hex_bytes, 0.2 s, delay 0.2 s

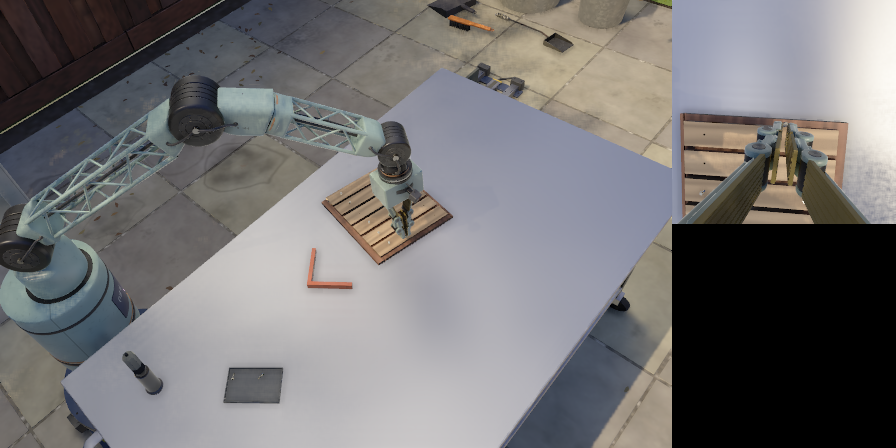R 59 1325 1024, 7 100 -2, -87 5 -49, 5. Base. Camera 1404, -8 78 62, 99 10 0

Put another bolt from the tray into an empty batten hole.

75062580C7DE8D77B1FFF800800800
